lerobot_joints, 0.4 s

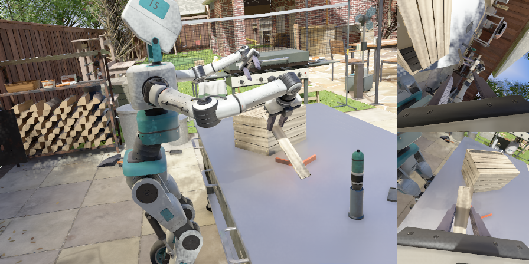R joints 71 63 -59 74 -62 93 -88, 499 -324 983, 1 66 -75, 98 13 13, 42. L joints 81 34 -55 56 -45 91 59, 559 107 1144, -13 -93 -34, 56 -35 75, 62. Torso joints 340. Base. Camera 36 -1553 1380, 12 95 -29, 98 -15 -11
{"right_j1.pos": 71.1, "right_j2.pos": 63.0, "right_j3.pos": -58.8, "right_j4.pos": 73.6, "right_j5.pos": -61.7, "right_j6.pos": 93.0, "right_j7.pos": -88.2, "right_grip.pos": 32, "left_j1.pos": 81.2, "left_j2.pos": 34.4, "left_j3.pos": -54.5, "left_j4.pos": 56.1, "left_j5.pos": -45.2, "left_j6.pos": 90.6, "left_j7.pos": 58.9, "left_grip.pos": 49, "t1.pos": 340.5, "forward.pos": 0.0, "left.pos": 0.0, "turn_left.pos": 0.0}

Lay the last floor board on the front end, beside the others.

{"right_j1.pos": 66.3, "right_j2.pos": 60.1, "right_j3.pos": -51.9, "right_j4.pos": 76.2, "right_j5.pos": -48.7, "right_j6.pos": 87.9, "right_j7.pos": -96.2, "right_grip.pos": 25, "left_j1.pos": 78.7, "left_j2.pos": 26.6, "left_j3.pos": -52.7, "left_j4.pos": 52.6, "left_j5.pos": -42.6, "left_j6.pos": 88.6, "left_j7.pos": 52.5, "left_grip.pos": 49, "t1.pos": 340.5, "forward.pos": 0.0, "left.pos": 0.0, "turn_left.pos": 0.0}
